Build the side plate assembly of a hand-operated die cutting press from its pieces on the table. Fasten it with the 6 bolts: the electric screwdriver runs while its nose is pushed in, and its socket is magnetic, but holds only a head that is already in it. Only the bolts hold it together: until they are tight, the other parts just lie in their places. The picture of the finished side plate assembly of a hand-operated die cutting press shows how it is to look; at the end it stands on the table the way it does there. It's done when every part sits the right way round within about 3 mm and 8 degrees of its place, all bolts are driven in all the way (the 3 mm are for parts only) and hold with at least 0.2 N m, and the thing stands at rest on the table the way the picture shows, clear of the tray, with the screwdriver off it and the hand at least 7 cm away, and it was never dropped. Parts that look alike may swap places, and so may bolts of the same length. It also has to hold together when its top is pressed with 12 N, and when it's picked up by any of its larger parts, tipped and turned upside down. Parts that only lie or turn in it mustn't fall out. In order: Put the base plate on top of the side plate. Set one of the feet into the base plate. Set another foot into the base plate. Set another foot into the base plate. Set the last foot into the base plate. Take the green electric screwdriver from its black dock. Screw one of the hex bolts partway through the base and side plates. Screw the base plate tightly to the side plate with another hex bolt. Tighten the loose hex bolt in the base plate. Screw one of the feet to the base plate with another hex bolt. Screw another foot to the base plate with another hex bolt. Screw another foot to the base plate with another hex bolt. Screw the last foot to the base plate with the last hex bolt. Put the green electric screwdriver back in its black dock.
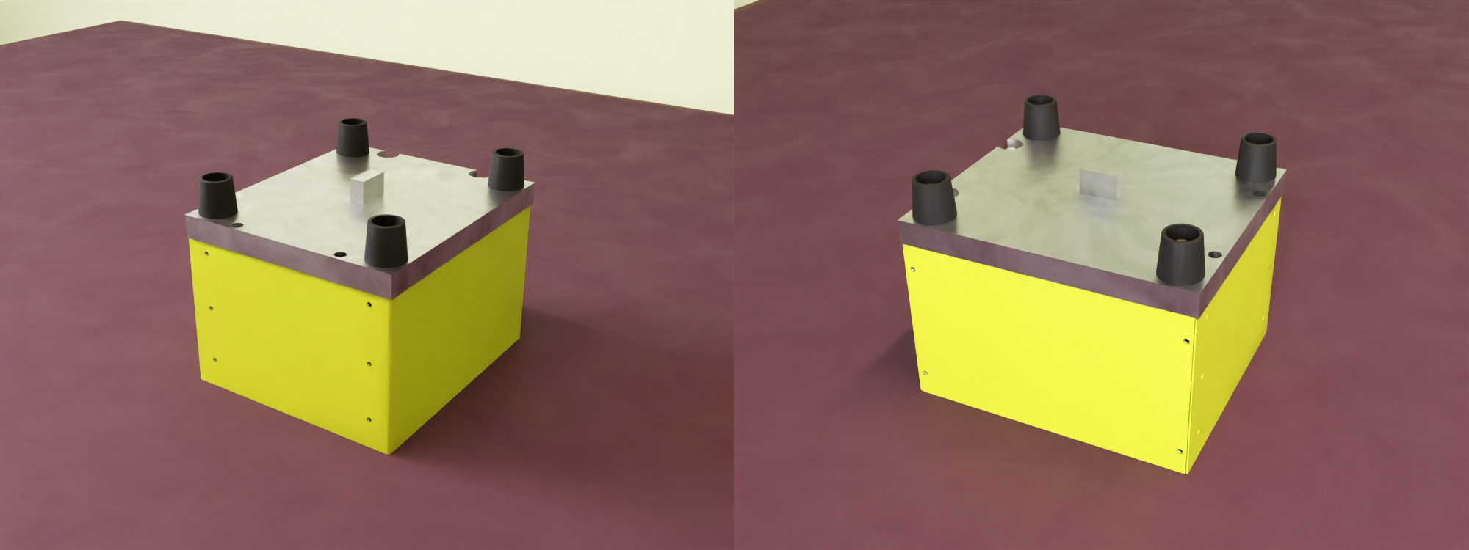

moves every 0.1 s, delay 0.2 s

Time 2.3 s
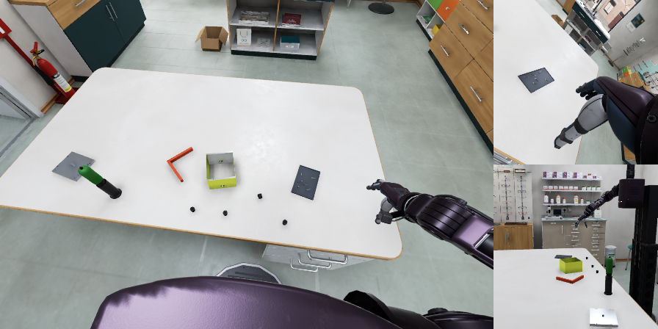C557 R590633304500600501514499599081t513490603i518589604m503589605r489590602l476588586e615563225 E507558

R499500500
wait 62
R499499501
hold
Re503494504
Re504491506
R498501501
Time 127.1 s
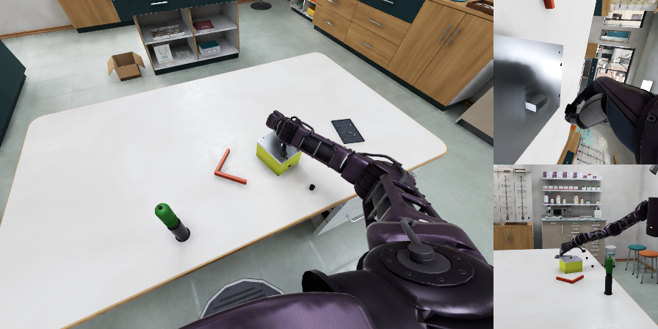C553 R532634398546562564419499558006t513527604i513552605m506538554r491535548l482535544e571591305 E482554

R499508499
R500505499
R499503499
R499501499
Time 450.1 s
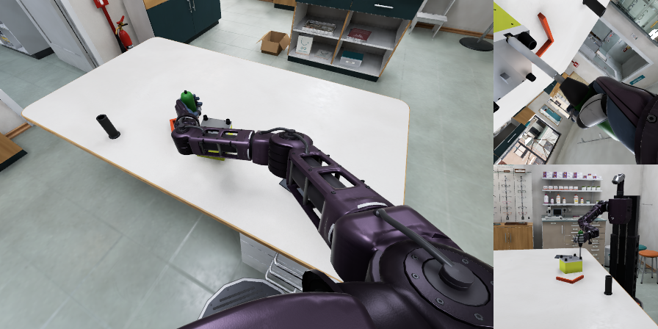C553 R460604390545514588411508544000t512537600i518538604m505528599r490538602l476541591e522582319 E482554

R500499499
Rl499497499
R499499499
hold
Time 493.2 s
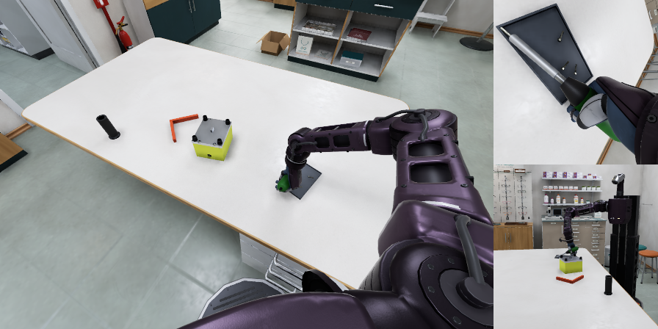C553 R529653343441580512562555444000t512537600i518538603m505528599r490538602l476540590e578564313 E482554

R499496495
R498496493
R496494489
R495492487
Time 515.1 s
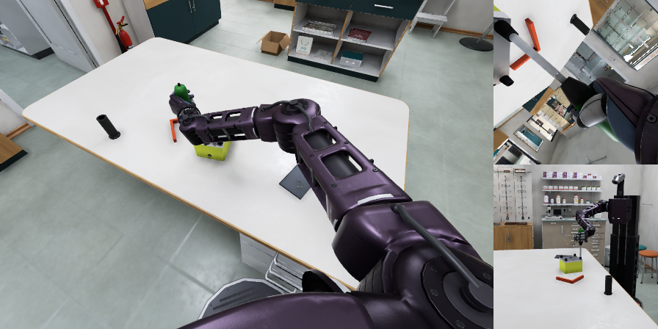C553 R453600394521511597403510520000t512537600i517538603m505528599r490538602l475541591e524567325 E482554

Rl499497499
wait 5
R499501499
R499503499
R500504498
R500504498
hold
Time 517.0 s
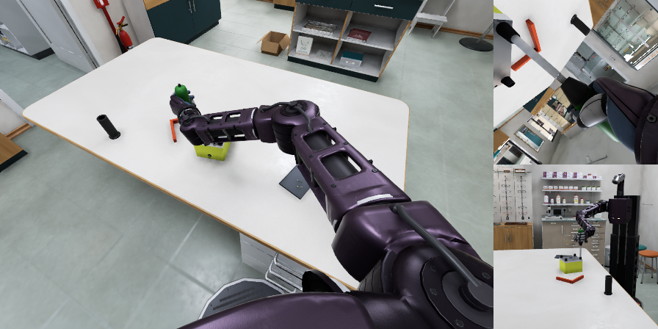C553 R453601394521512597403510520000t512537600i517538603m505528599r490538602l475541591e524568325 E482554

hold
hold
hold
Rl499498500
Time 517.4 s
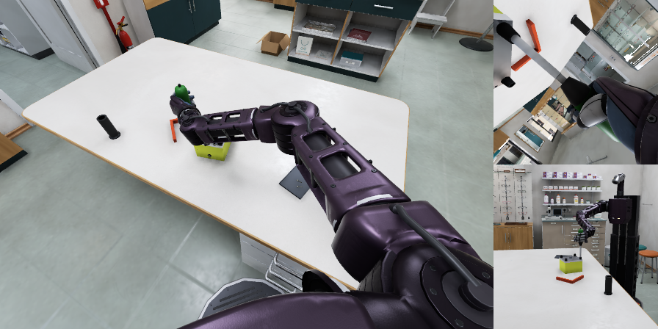C553 R453601394521512597403510520000t512537600i517538603m505528599r490538602l476540590e524568325 E482554

hold
R499503498
Rl500497499
hold
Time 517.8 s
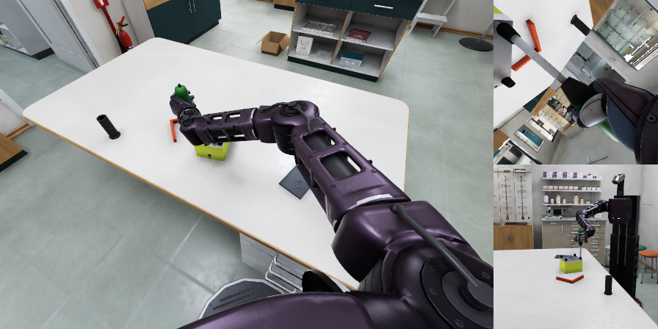C553 R453601394521512597403510520000t512537600i517538603m505528599r490538602l475541591e524568325 E482554

hold
hold
hold
hold
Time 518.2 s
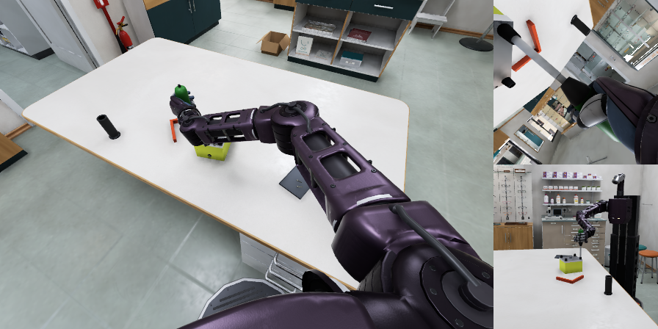C553 R453601394521512597403510520000t512537600i517538603m505528599r490538602l476540591e524568325 E482554

hold
hold
hold
hold
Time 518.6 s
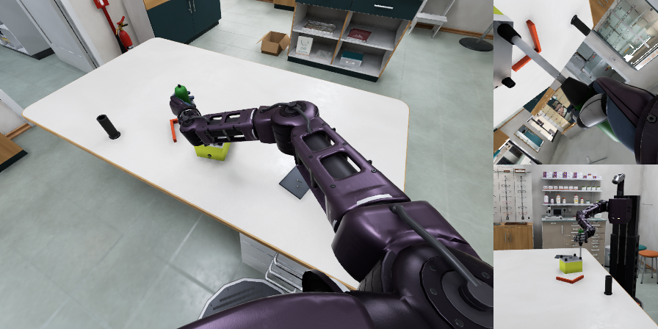C553 R453601394521512597403510520000t512537600i517538603m505528599r490538602l476540591e524568325 E482554

hold
hold
R500502499
hold
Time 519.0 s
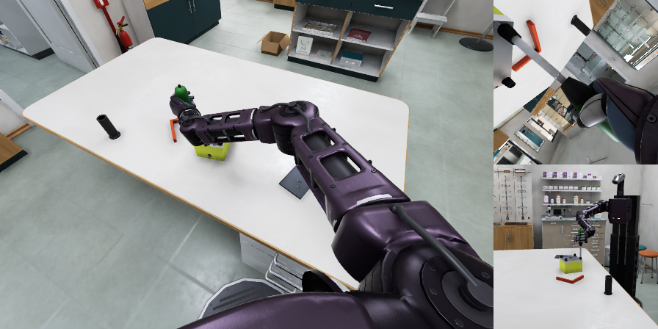C553 R453601394521512597403510520000t512537600i517538603m505528599r490538602l476540591e524568325 E482554

hold
R499503499
hold
hold
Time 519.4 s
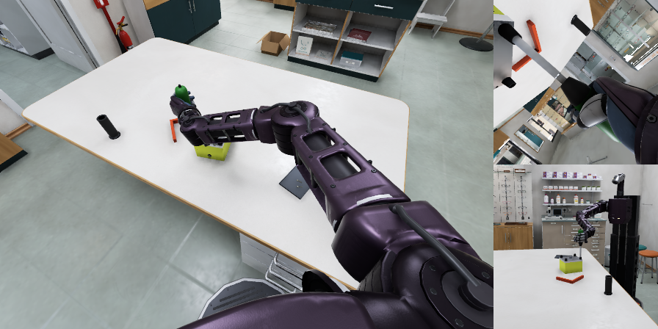C553 R453602394521512597403510520000t512537600i517538603m505528599r490538602l476540591e524568325 E482554

R499502498
hold
hold
hold
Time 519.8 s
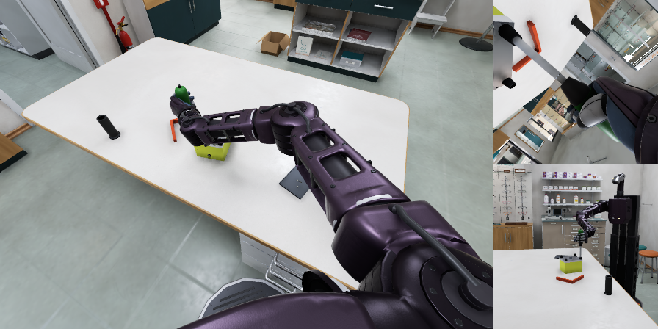C553 R453602394521512597403510520000t512537600i517538603m505528599r490538602l476540591e524568325 E482554

hold
hold
hold
hold
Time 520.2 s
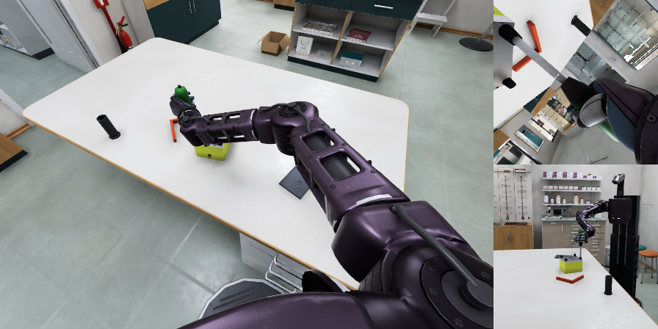C553 R453602394521512597403510520000t512537600i517538603m505528599r490538602l476540591e524568324 E482554

hold
hold
R500502499
hold
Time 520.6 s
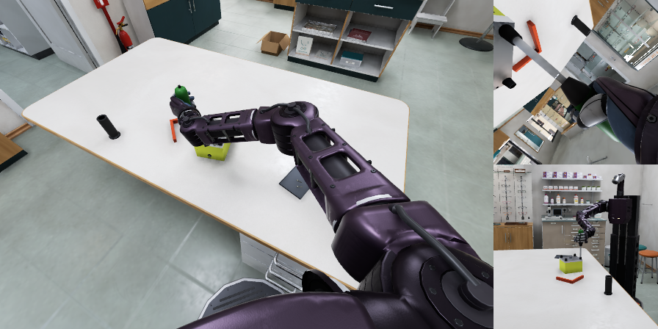C553 R453602394521512597403510520000t512537600i517538603m505528599r490538602l476540591e524568324 E482554

R499503499
hold
hold
hold
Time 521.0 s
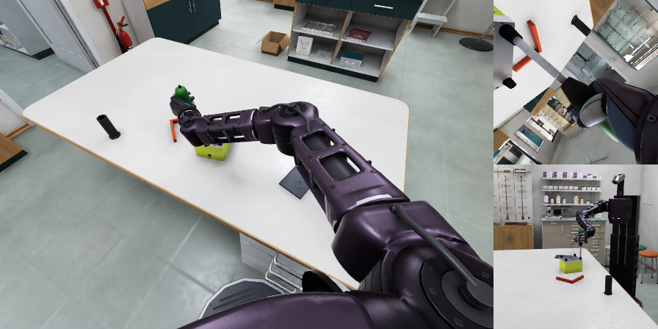C553 R453602394521512597403510520000t512537600i517537603m505528599r490538602l476540591e524569324 E482554

hold
hold
hold
hold
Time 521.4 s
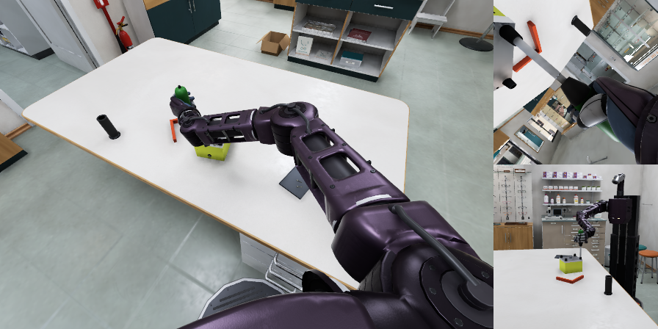C553 R453602394521512597402510520000t512537600i517537603m505528599r490538602l476540591e524569324 E482554

hold
R500502498
hold
R500503499
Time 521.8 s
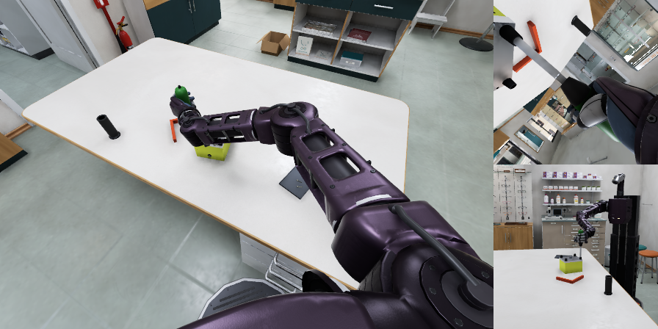C553 R453602394521512597402510520000t512537600i517537603m505528599r490538602l476540591e524569324 E482554

hold
hold
hold
hold
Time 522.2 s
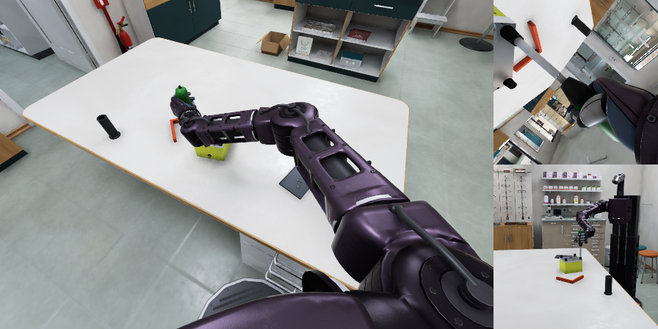C553 R453602394521512597402510520000t512537600i517537603m505528599r490538602l476540591e524569324 E482554

hold
hold
hold
hold
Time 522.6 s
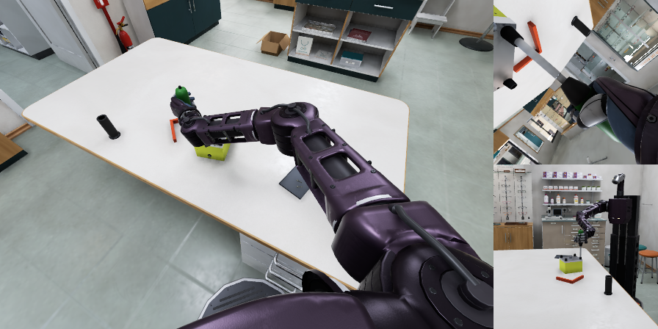C553 R453602394521512597402510520000t512537600i517537603m505527599r490538602l476540591e524569324 E482554

hold
R499503499
hold
hold
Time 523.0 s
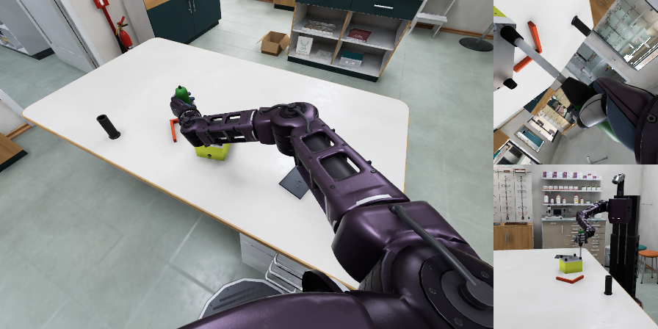C553 R453602394521512597402510520000t512537600i517537603m505527599r490538602l476540591e524569324 E482554

hold
hold
hold
hold
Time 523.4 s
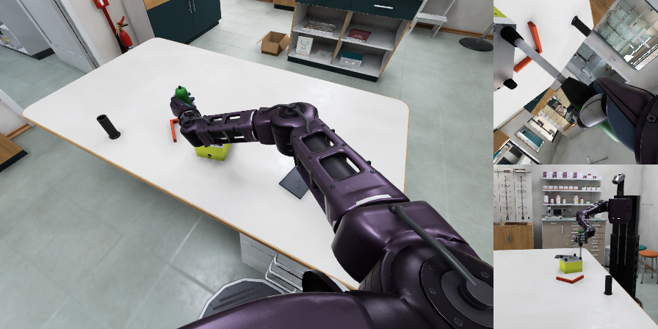C553 R453602394521512597402510520000t512537600i517537603m505527599r490538602l476540591e524569324 E482554

hold
hold
hold
hold
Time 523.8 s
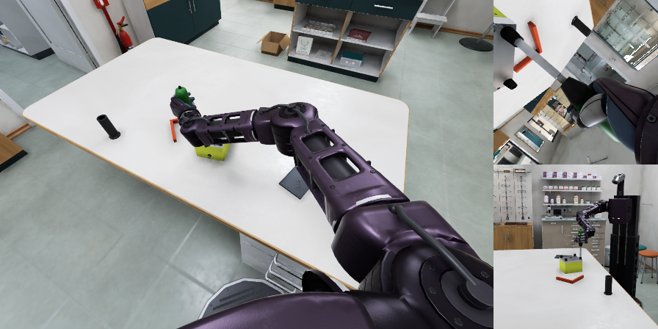C553 R453602394521512597402510520000t512537600i517537603m505527599r490538602l476540591e524569324 E482554

hold
hold
hold
hold
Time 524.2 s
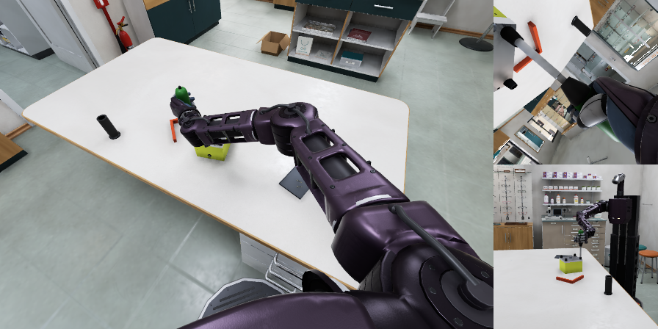C553 R453602394521512597402510520000t512537600i517537603m505527599r490538602l476540591e524569324 E482554

hold
hold
hold
hold
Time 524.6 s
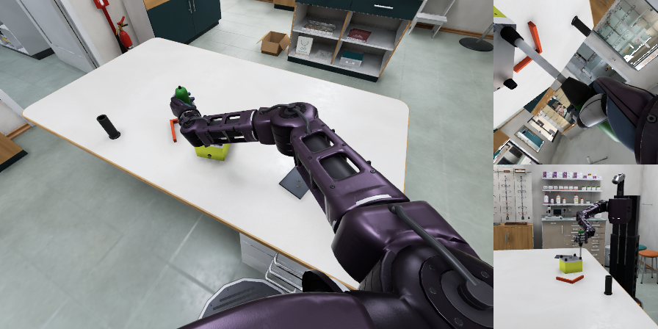C553 R453602394521512597402510520000t512537600i517537603m505527599r490538602l476540591e524569324 E482554

hold
hold
hold
hold
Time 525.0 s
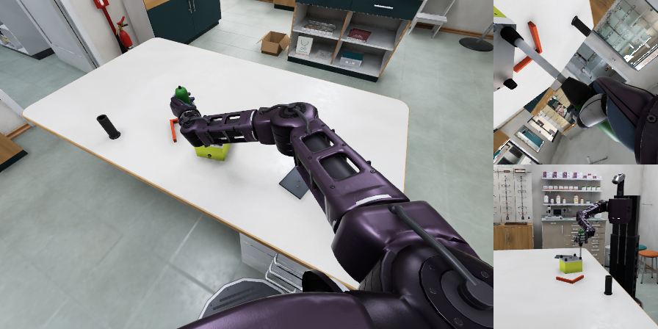C553 R453602394521512597402510520000t512537600i517537603m505527599r490538602l476540591e524569324 E482554

hold
hold
hold
hold
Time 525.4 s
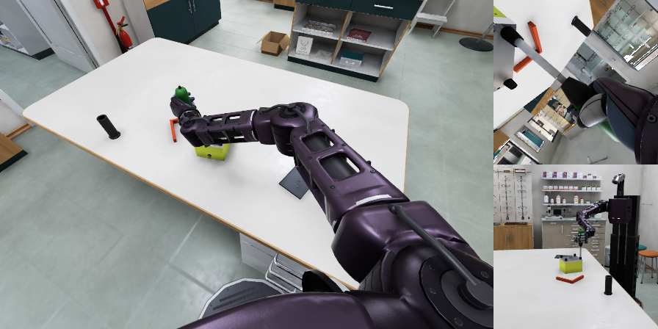C553 R453602394521512597402510520000t512537600i517537603m505527599r490538602l476540591e524569324 E482554

hold
hold
hold
hold
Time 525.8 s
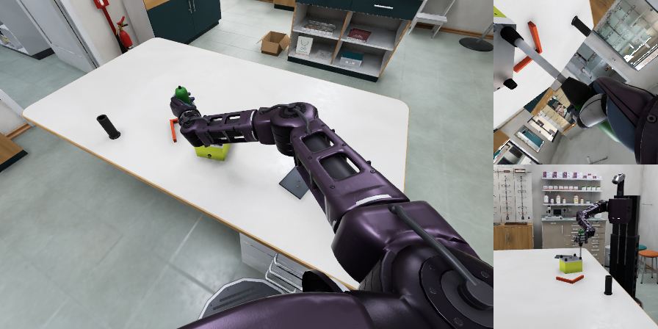C553 R453602394521512597402510520000t512537600i517537603m505527599r490538602l476540591e524569324 E482554

hold
hold
hold
hold
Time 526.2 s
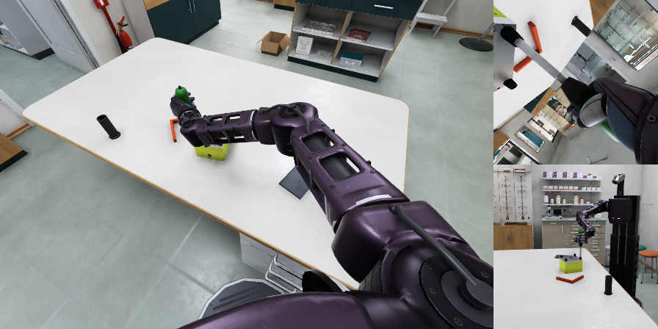C553 R453602394521512597402510520000t512537600i517537603m505527599r490538602l476540591e524569324 E482554

hold
hold
hold
hold
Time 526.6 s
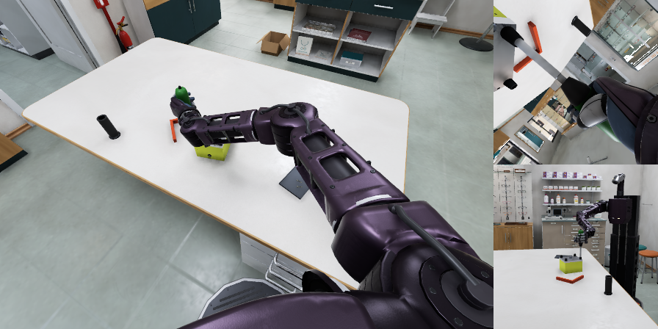C553 R453602394521512597402510520000t512537600i517537603m505527599r490538602l476540591e524569324 E482554

hold
hold
hold
hold
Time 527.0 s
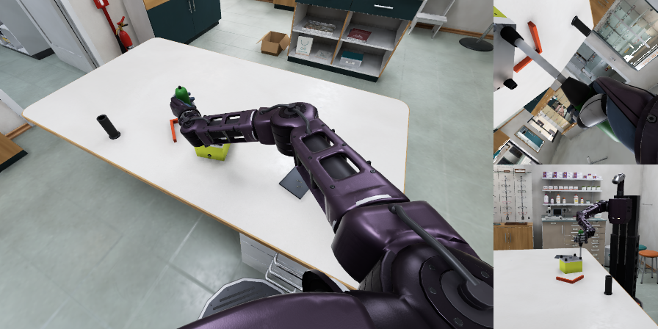C553 R453602394521512597402510520000t512537600i517537603m505527599r490538602l476540591e524569324 E482554

hold
hold
hold
hold
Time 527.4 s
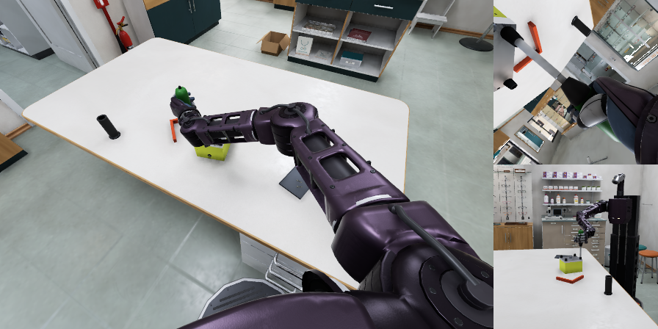C553 R453602394521512597402510520000t512537600i517537603m505527599r490538602l476540591e524569324 E482554

hold
hold
hold
hold
